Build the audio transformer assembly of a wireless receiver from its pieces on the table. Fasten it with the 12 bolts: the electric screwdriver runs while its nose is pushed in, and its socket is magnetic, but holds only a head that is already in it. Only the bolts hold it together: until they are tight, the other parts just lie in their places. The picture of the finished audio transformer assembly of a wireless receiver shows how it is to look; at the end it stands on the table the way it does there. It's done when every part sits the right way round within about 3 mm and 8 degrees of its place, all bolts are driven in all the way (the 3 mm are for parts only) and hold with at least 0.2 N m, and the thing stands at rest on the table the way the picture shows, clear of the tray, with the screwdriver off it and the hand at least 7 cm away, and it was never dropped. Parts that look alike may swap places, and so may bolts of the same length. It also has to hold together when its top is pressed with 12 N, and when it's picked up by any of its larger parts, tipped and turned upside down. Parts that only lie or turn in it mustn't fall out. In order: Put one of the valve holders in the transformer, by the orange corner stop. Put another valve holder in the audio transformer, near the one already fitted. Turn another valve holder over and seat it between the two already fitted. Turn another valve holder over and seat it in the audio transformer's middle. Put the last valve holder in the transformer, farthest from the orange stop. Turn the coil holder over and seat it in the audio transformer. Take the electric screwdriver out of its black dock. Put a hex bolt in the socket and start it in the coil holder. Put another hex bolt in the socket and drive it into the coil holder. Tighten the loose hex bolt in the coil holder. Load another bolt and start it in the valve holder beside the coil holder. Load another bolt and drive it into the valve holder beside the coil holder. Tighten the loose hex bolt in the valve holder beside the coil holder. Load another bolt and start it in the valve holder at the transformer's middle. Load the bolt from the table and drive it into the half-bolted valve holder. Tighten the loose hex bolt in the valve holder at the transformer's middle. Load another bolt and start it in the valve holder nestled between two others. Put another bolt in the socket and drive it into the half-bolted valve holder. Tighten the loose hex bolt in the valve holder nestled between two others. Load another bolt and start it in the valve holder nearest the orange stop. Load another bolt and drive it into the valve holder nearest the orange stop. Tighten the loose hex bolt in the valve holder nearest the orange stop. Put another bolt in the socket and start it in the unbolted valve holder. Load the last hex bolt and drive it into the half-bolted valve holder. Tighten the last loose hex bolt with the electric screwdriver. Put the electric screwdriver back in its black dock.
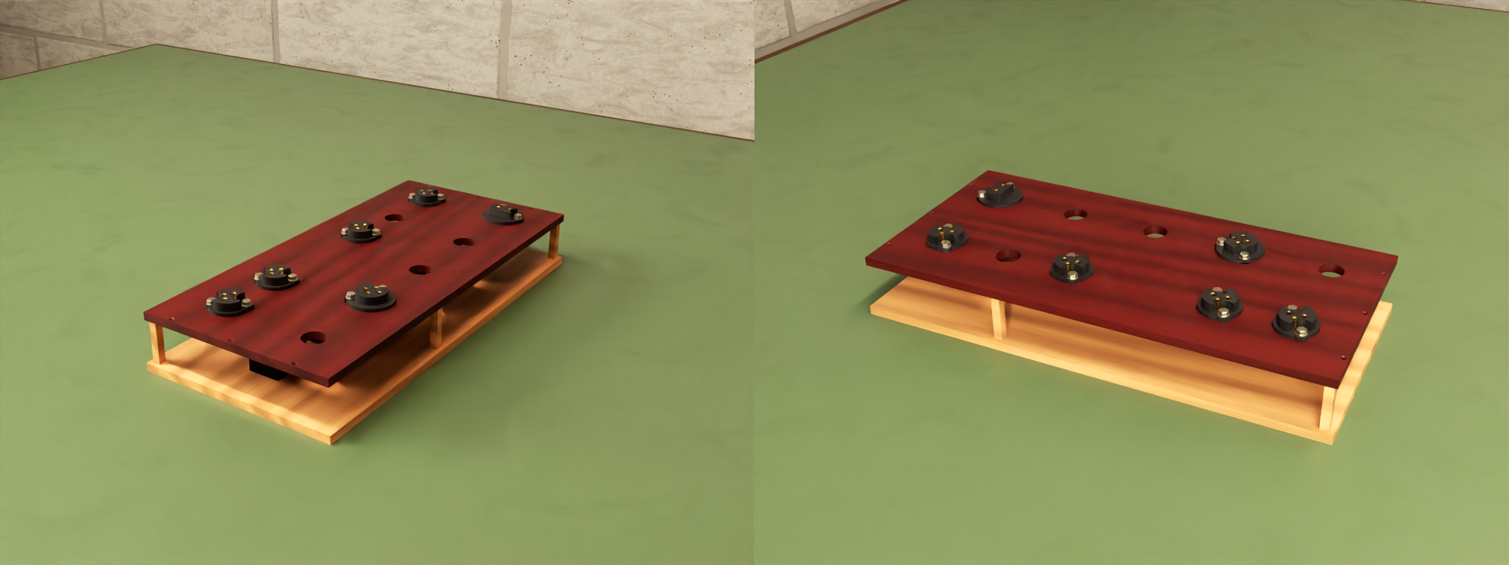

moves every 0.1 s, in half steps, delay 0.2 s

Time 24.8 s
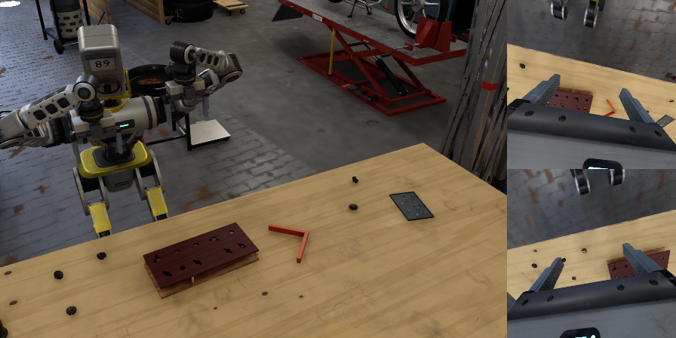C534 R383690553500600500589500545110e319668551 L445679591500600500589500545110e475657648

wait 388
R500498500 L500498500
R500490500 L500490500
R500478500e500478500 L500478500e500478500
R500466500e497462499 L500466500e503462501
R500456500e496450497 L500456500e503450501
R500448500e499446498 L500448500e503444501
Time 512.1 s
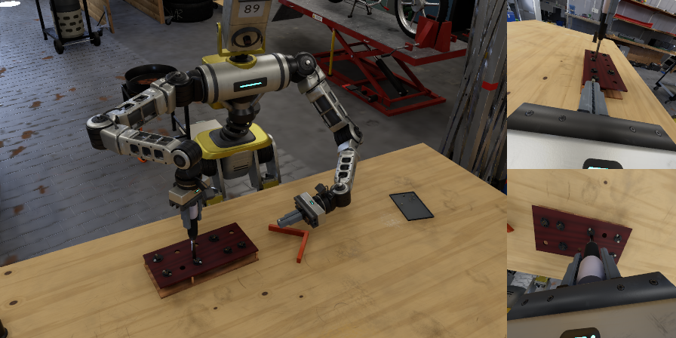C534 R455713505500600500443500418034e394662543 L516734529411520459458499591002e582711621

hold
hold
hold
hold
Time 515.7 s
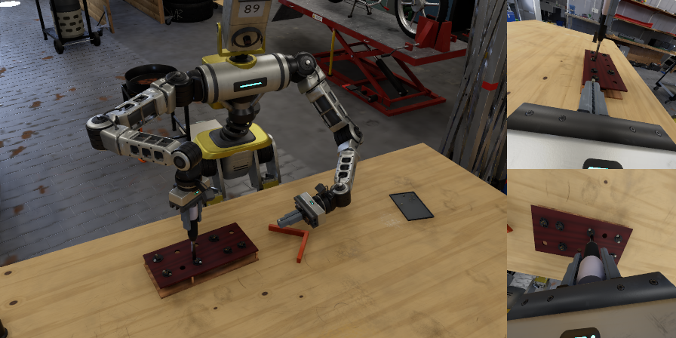C534 R455714505500600500443500418034e394663543 L516734529411520459458499591002e582711621

hold
hold
hold
hold
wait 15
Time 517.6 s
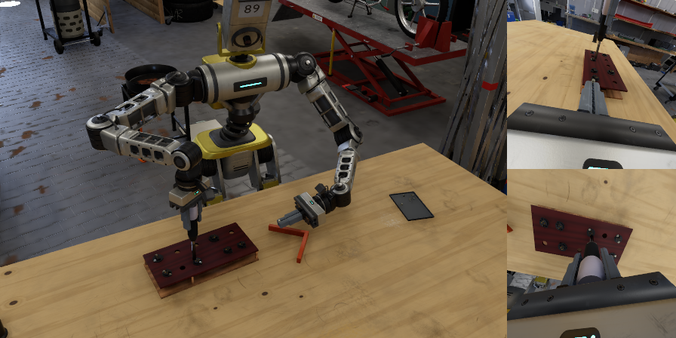C534 R455714505500600500443500418034e394663543 L516734529411520459458499591002e581711621

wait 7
R500502504
R500508504
R500512504
R501514502
R499512503
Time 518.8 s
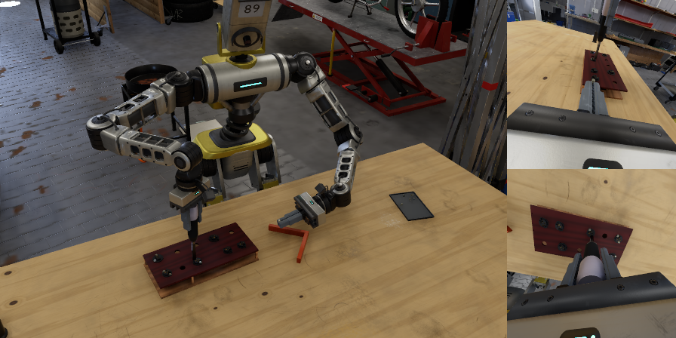C534 R455715505500600500443500418034e394663543 L516734529411520459458499591002e582711621

hold
hold
hold
hold
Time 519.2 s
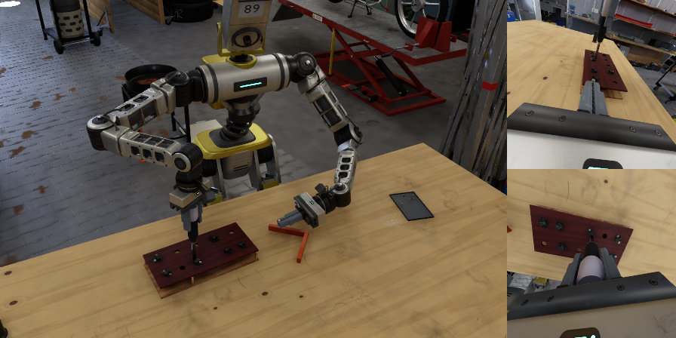C534 R455715505500600500443500418034e394663543 L516734529411520459458499591002e582711621

R499512503
hold
hold
hold
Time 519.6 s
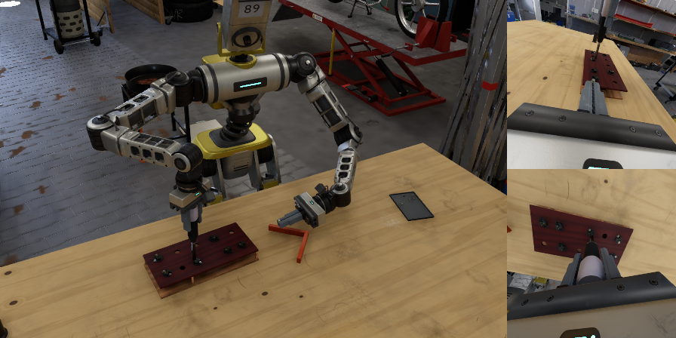C534 R455715505500600500443500418034e394663543 L516734529411520459458499591002e582711621

hold
hold
R500510504
hold
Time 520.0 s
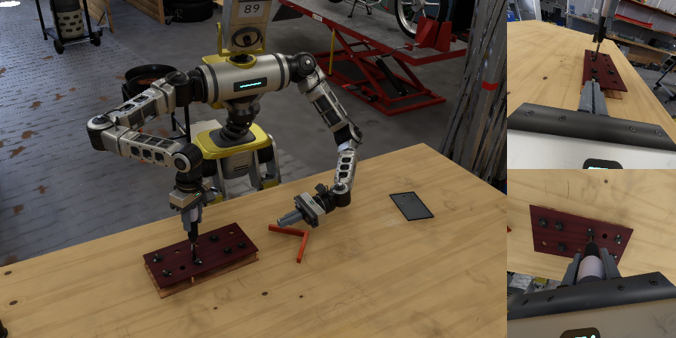C534 R455716505500600500443500418034e394663543 L516734529411520459458499591002e582711621

R498510505
R497512504
hold
hold
